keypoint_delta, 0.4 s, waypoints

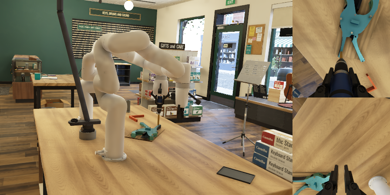R 205 332 1434, 1 100 0, -34 0 -94, 14. L 110 333 1804, 0 100 -2, -100 0 10, 34. Camera 1293, 1 17 99, 100 -6 0

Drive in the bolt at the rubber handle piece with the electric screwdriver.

R500500500 L498506499516500500488500503
